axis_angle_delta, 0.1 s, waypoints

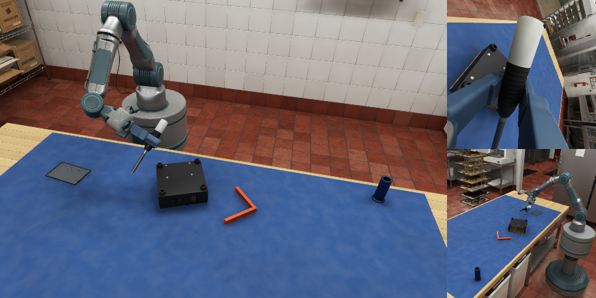R 562 263 210, -3 87 -49, 67 38 63, 26. Base. Camera 1429 695 884, -79 -17 -59, -23 97 3

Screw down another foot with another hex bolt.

position: 5.3 4.7 3.3; rotation: 0.51 0.71 -0.48 27.3; gripper: 0.0
base: 0.0 0.0 0.0
